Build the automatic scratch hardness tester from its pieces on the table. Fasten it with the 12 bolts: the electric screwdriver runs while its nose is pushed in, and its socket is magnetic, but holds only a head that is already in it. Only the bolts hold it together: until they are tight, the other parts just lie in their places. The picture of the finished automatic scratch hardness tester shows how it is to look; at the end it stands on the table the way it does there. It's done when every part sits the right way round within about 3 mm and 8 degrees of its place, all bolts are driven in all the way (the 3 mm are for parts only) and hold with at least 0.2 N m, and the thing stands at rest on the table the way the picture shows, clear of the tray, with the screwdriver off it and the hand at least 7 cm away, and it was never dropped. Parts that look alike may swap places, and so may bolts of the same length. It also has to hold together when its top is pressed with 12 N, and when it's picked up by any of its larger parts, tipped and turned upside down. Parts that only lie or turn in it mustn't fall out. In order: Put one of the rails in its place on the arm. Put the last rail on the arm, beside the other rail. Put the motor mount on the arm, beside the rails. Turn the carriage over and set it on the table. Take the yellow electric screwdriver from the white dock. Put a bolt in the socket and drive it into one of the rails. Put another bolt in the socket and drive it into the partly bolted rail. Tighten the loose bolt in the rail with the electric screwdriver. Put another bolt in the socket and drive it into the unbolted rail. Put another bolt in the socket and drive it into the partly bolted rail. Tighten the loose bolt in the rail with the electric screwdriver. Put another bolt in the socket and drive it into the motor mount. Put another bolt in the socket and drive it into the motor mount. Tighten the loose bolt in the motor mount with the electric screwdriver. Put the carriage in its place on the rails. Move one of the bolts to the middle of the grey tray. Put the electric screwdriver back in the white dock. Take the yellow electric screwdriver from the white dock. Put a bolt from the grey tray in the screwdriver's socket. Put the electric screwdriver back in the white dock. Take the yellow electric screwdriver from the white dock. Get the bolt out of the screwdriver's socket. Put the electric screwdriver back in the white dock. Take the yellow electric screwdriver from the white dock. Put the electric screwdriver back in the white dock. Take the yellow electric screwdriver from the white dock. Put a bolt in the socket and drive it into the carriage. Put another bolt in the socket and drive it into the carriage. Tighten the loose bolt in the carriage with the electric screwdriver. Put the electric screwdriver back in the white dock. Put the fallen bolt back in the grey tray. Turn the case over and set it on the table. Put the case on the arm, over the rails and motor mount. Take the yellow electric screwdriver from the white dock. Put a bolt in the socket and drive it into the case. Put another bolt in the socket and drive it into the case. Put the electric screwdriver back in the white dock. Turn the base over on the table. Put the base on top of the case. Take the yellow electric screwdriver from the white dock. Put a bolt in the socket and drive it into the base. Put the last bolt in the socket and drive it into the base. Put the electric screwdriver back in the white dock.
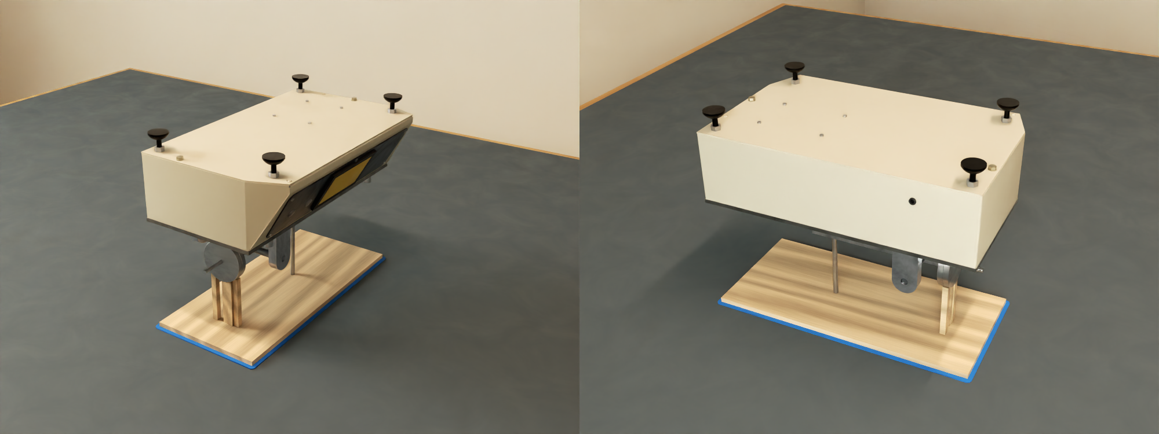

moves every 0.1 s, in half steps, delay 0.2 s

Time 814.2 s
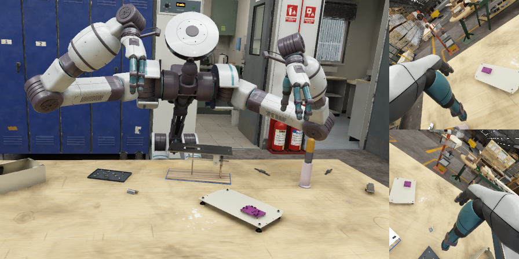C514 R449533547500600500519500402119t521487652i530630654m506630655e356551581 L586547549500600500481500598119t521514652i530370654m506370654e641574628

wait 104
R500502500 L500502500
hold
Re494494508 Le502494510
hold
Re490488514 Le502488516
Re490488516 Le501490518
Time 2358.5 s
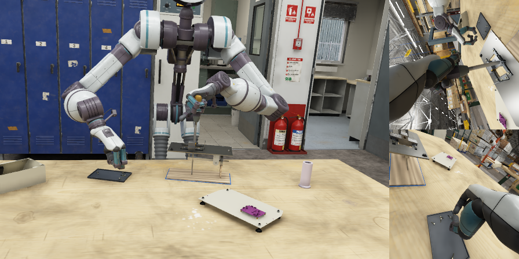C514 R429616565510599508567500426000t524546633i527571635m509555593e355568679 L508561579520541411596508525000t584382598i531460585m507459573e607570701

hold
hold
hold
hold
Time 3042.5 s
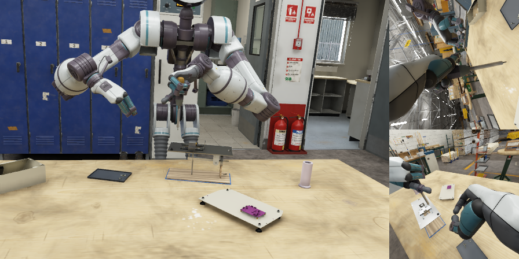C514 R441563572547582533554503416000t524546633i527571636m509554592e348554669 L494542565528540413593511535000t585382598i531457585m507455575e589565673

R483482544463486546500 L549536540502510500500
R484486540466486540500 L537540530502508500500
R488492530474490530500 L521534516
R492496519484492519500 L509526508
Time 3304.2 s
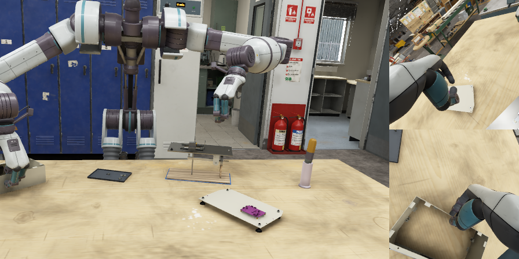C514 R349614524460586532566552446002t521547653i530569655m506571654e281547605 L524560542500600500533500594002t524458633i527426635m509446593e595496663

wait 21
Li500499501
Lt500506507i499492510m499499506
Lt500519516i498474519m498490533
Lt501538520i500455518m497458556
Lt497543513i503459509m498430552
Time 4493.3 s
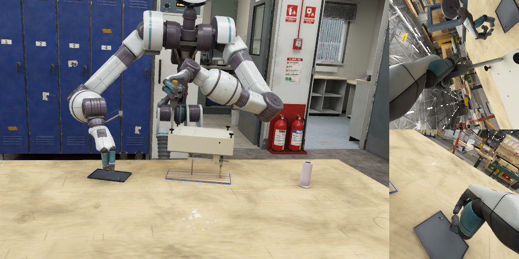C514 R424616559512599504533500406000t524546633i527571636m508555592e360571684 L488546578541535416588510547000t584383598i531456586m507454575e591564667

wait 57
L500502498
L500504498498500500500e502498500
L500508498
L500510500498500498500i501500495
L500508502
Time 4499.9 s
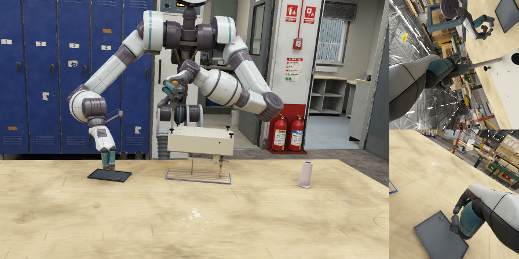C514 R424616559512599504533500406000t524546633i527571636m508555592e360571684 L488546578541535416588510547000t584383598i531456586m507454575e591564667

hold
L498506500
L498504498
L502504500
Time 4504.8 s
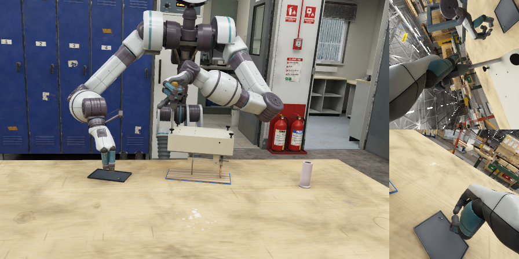C514 R424616559512599504533500406000t524546633i527571636m508555592e360571684 L488547578541535416588510547000t584383598i531456585m507455575e591565668

hold
hold
hold
hold
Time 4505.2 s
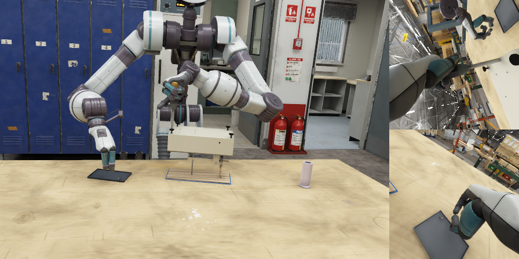C514 R424616559512599504533500406000t524546633i527571636m508555592e360571684 L488548578541534416588510547000t584383598i531456585m507455575e591565668

hold
hold
hold
hold
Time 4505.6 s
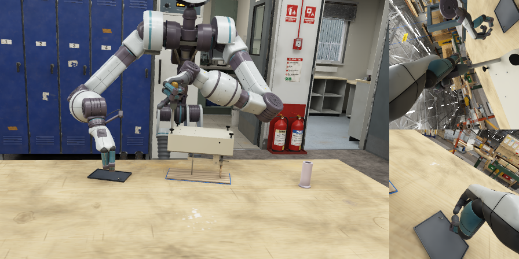C514 R424616559512599504533500406000t524546633i527571636m508555592e360571684 L488548578541534416588510547000t584383598i531456585m507455575e591565668

Li500500495m500497495
L502506498
hold
L500504498498500500500
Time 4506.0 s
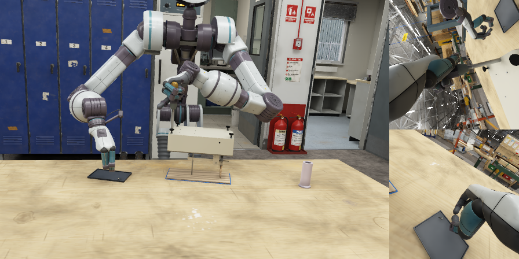C514 R424616559512599504533500406000t524546633i527571636m508555592e360571684 L488548578541535416588510547000t584382598i531457585m507455574e591565668

L500500498
L500496498500500498500
L500496500
L500498500
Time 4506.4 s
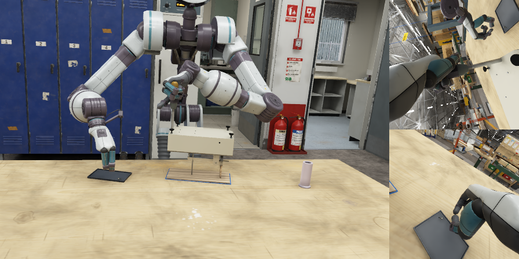C514 R424616559512599504533500406000t524546633i527571636m508555592e360571684 L488547578541535416588510547000t585383598i531457585m507455574e591565668

hold
L502498500500500500500
hold
hold
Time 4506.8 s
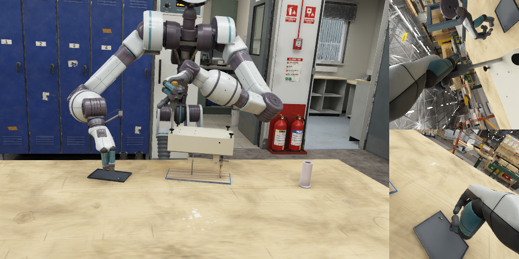C514 R424616559512599504533500406000t524546633i527571636m508555592e360571684 L488547578541535416588510547000t585383598i531457585m507455574e591565668

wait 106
L500496500
L500492500
L500480500
L500464502e499480480
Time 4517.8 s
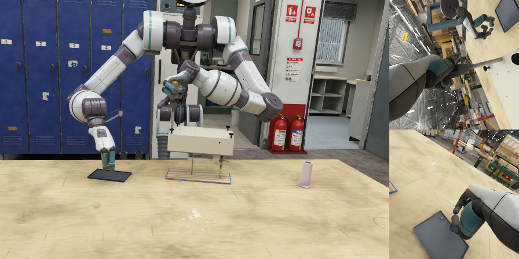C514 R424616559512599504533500406000t524546633i527571636m508555592e360571684 L488547578541535416588510547000t585383598i531457585m507455574e591565668

L498460502
L500462500
L500476500
L500484500
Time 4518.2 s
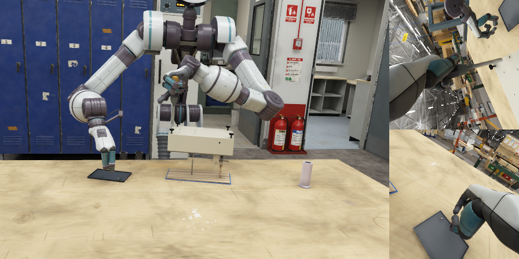C514 R424616559512599504533500406000t524546633i527571636m508555592e360571684 L488541578541534416588510547000t585383598i531457585m507455574e590562664

L500496502
hold
hold
hold
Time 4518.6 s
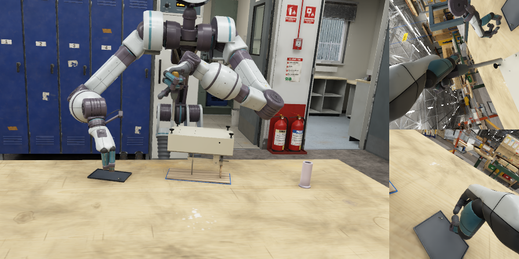C514 R424616559512599504533500406000t524546633i527571636m508555592e360571684 L488537578541535416588510547000t585383598i531457585m507455574e590561663

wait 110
L500498500
R506506503500502500500 L495496491
R515514509500506500500 L488494478
R522528514500510500500 L473488453502498502500
R528536517500512500500 L461482431502496502500
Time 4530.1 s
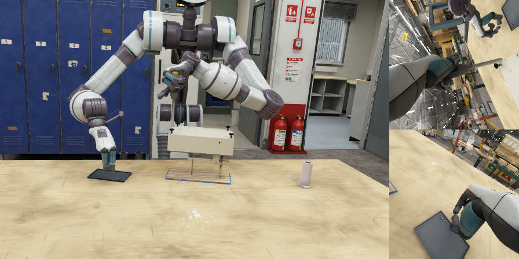C514 R425617560512599504532500405000t524546633i527571636m508555592e360572685 L488537576541535416588510547000t585383598i531457585m507455574e590560663

R524536514500510500500 L453476415502494500500e438472445
R515530509500506500500 L453476407
R508522503 L451476403500496502500
R504514503500502500500 L451480403500496502500
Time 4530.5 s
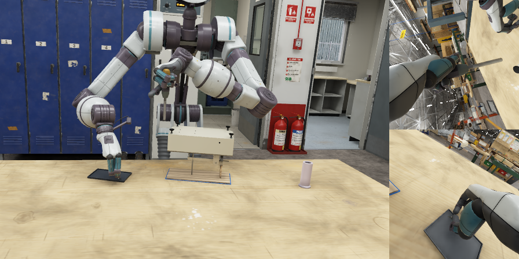C514 R430624562512599503525500403000t524546633i527571636m508555592e365577688 L480534561544535418586509550000t585383598i531457585m507455574e579557654

R500504502500504500500 L453476407500496502500e435462453
R498500502500510500500 L456476413500496502500
R499500504500518502500 L465482431
R499498506500526502500 L475486453
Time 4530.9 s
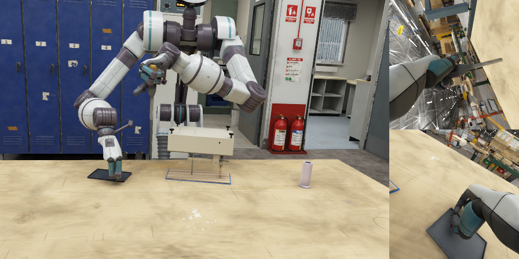C514 R430626563513599503522500402000t524546633i527571636m508555592e366578689 L470529541548535420584510554000t585383598i531457585m507455574e564550644

R500500510500532500500 L488490476
R500500510500536500500
R500502510500538502500
R501500508500540502500
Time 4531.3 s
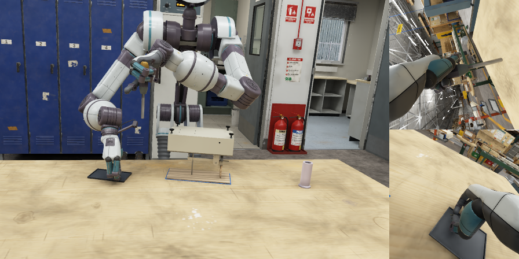C514 R430626564513599501502501400000t524546633i527571636m508555592e371583693 L465527532548535420583510555000t585383598i531457585m507455574e556545639

R501502508500540502500
R503500509500538502500
R503498509500538502500
R503500509500540502500
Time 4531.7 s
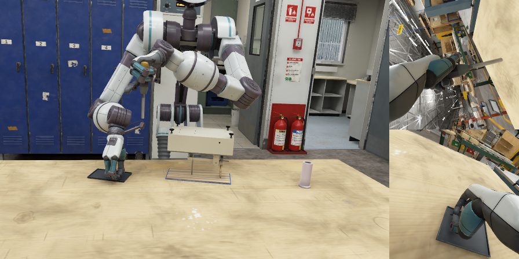C514 R430627566513599497474500403000t524546633i527571636m508555592e381590697 L465527532548535419584511554000t585383598i531457585m507455574e556545639

R505500509502540502500
R505500507502538502500 L500500500502498500500
R505500505500536502500
R505500505500536502500e548514494
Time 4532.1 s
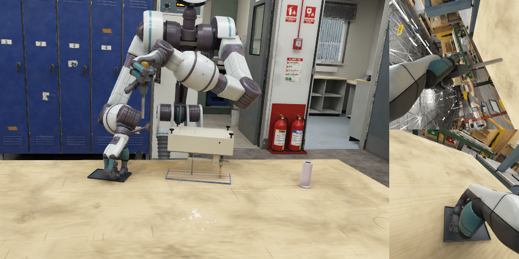C514 R431626568512599494448501415000t524546633i527571636m508555592e393596699 L466527532548535419583511554000t585383598i531457585m507455574e556545639

R505498505502528502500
R503498505502518502500
R501496504502510502500
R498490502
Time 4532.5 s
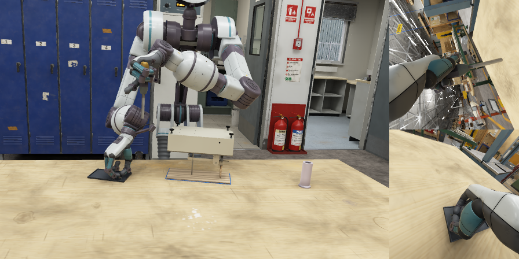C514 R431626568510599491430501428000t524546633i527571636m508555592e402599698 L466527532548535420583510555000t585383598i531457585m507455574e556545639

R491474505
R482460513500500500500
R477456516
R479462517
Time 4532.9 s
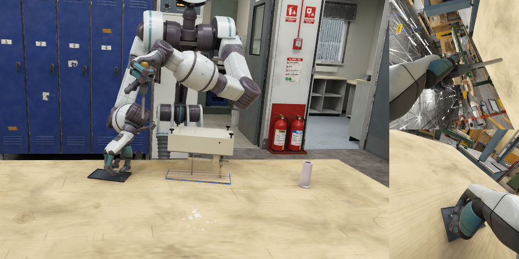C514 R430623569509599491428500431000t524546633i527571636m508555592e404599697 L466527532548535420583510555000t585383598i531457585m507455574e556545639

R488478512
R495492505
hold
R500498498
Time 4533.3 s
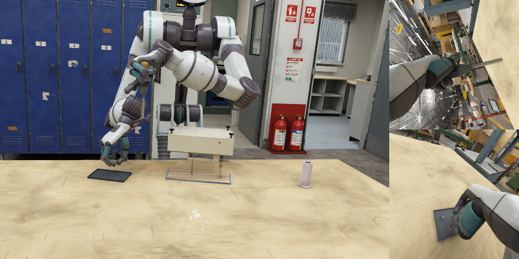C514 R427616572509599491428500431000t524546633i527571636m508555592e401598699 L465527532548535420583510555000t585383598i531457585m507455574e556545639

hold
hold
hold
hold
hold
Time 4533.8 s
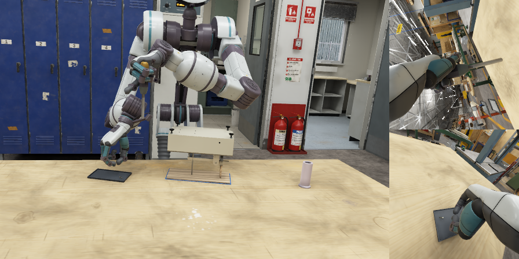C514 R427616572509599491428500431000t524546633i527571636m508555592e401598698 L466527532548535420583510555000t585383598i531457585m507455574e556545639

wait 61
R503504496
R512514490
R521526483
R528538476500502500500 L500498500
R526540478
R519536485e512502492
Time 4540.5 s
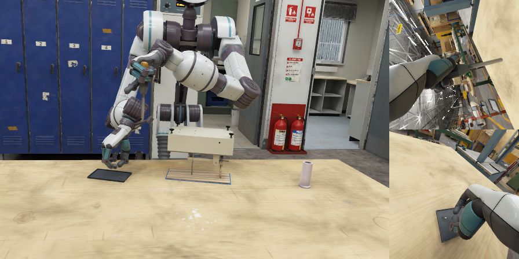C514 R429619570509599491428501431000t524546633i527571636m508555592e403599697 L465527532548535420583510555000t585383598i531457585m507455574e556545639

R510526491
R503516496
R502506500
hold
